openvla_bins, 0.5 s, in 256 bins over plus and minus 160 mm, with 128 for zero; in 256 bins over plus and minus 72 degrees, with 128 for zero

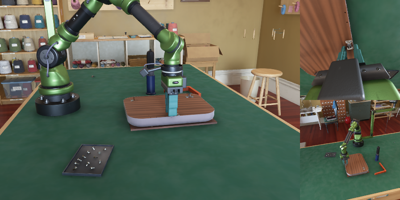R 70 35 903, 1 95 32, 17 31 -93, 25. Camera 375, -1 -95 -32

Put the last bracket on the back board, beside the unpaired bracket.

101 89 150 128 128 128 76
